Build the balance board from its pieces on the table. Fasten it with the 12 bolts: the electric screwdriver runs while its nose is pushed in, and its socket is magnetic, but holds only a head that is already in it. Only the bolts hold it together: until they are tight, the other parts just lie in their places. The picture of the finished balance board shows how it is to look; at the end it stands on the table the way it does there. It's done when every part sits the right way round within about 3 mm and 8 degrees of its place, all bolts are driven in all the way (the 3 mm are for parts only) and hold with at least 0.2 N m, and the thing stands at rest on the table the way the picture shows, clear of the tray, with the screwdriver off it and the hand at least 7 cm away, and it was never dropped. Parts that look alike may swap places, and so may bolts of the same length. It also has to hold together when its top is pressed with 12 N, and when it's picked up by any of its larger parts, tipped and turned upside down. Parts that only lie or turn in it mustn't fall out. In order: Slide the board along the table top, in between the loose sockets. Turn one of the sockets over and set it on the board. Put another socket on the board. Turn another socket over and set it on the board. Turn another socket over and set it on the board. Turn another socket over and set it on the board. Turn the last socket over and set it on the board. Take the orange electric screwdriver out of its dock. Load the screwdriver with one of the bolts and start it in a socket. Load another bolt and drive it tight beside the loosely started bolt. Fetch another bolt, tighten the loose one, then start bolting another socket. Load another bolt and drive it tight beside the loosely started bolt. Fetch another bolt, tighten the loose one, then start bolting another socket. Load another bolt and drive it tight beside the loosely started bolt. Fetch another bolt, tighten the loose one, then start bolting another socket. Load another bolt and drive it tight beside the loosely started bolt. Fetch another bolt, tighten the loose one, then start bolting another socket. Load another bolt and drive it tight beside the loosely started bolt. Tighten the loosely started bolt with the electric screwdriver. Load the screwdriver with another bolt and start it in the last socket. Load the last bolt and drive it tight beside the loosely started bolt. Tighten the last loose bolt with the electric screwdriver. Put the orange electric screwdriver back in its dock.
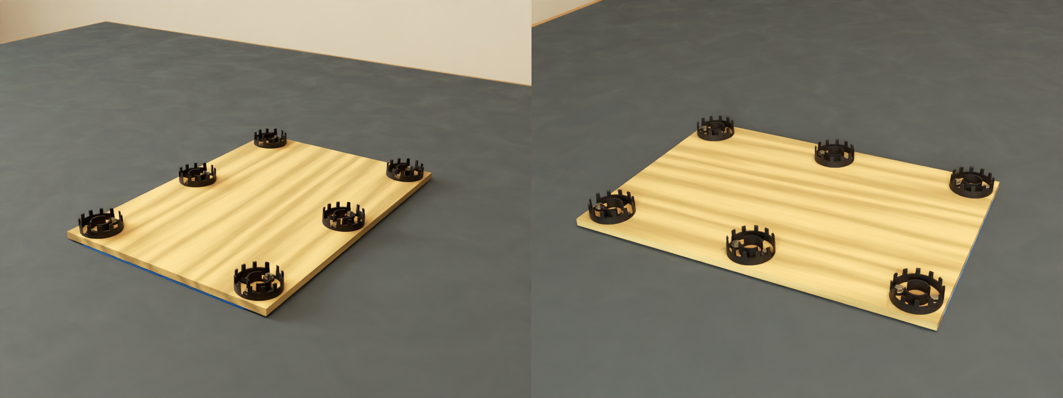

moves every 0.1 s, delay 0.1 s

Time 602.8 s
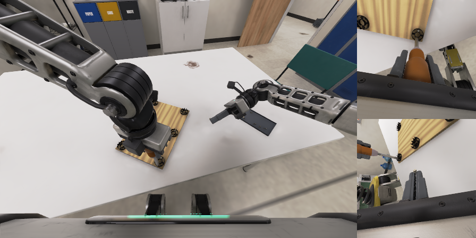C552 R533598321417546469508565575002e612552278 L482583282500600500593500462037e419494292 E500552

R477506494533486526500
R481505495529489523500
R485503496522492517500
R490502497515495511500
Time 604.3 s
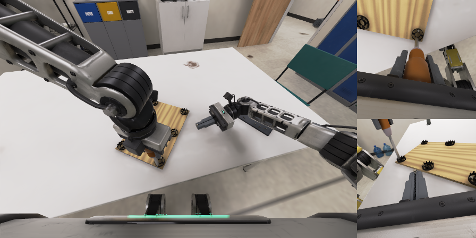C552 R520601318409521465465500594002e604567277 L482583282500600500593500462037e419494292 E500552

L500505500
L500505500
L500505500
hold
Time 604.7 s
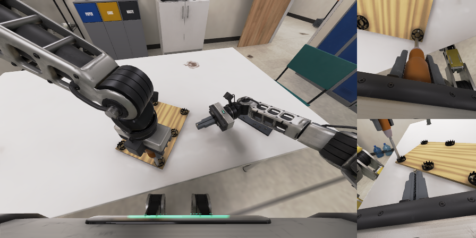C552 R520601318409521465465500594002e604567277 L482584283500600500593500462037e420495293 E500552

hold
hold
L500505499
hold
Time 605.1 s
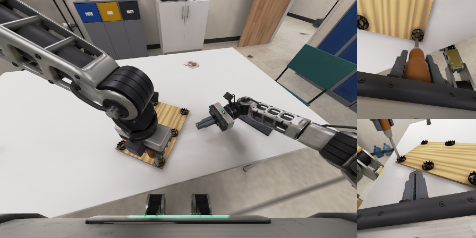C552 R520601318409521465465500594002e604567277 L482584283499600500593500462037e420495293 E500552

hold
L499505500
hold
hold
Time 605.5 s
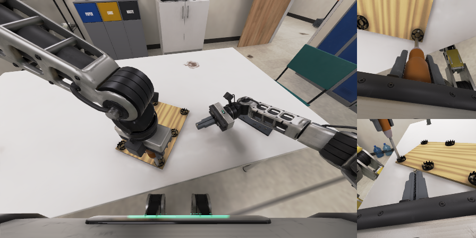C552 R520601318409521465465500594002e604567277 L482584282500600500593500462037e420495293 E500552

L500505500
R500500500
hold
hold
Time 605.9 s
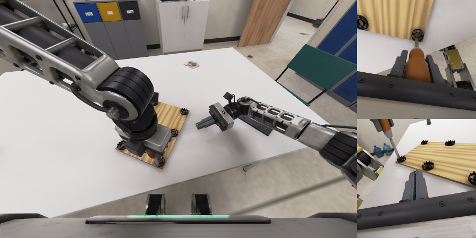C552 R520601318409521465465500594002e604567277 L482584283499600500593500462037e420495293 E500552

hold
L500505499
hold
hold
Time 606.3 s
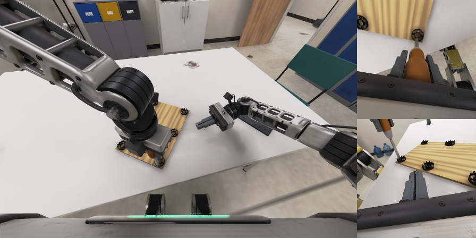C552 R520601318409521465465500594002e604567277 L483584282499600500593501462037e420495293 E500552

L500504500
hold
hold
hold
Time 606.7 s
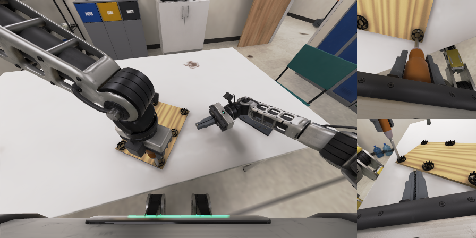C552 R520601318409521465465500594002e604567277 L483584282499600500593501462037e420495293 E500552

hold
hold
hold
hold
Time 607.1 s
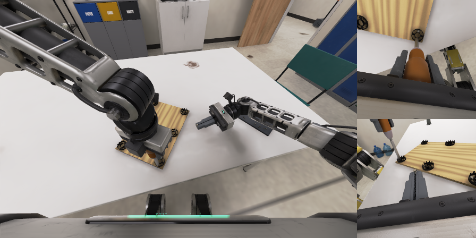C552 R520601318409521465465500594002e604567277 L483584282499600500593501463037e420495293 E500552

hold
hold
hold
L500492500
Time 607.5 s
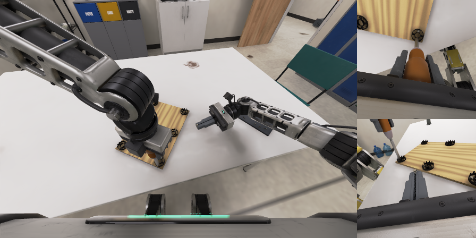C552 R520601318409521465465500594002e604567277 L483584282499600500593501462037e420495293 E500552

L500477500
L500473500
L500478500
L500487500e498492495
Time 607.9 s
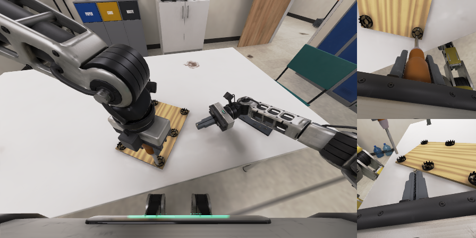C552 R520601318409521465465500594002e604567277 L482576282500600500593500462037e417492290 E500552

hold
hold
hold
hold
hold
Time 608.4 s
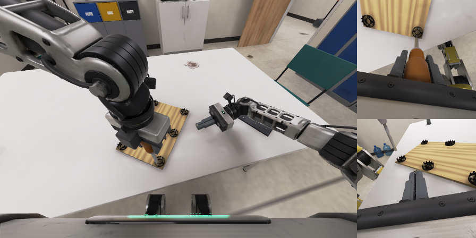C552 R519602319408521467466500594002e603568277 L481575284500600499592500461037e416491292 E500552

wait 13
L501499501
L502499503
L502501506
L503506509
L504511510
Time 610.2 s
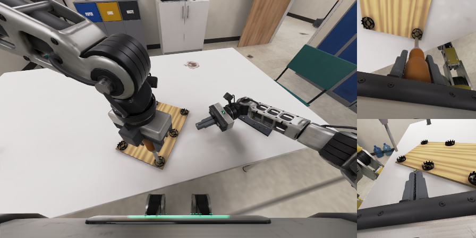C552 R519602319408521467466500594002e603568277 L482576287500600499592500461037e417493293 E500552

L504512509
L503510507
L502506504
L501503502
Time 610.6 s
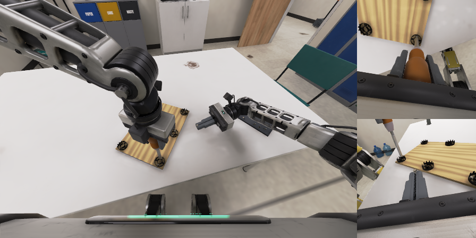C552 R519602319408521467466500594002e603568277 L484581290500600499592500461037e419495296 E500552

L500501501
L500501501
L500501500
hold
